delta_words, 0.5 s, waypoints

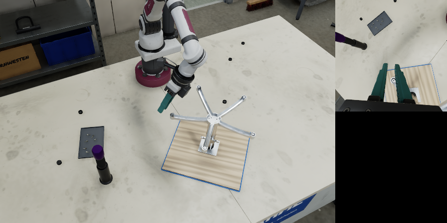R -15 792 713, -39 92 -1, 53 24 82, 18. Camera 1014, 0 75 66, 100 0 0

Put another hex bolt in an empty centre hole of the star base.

R left 145 down 77 away 11 tipaway 10 ccw 21 tipleft 25
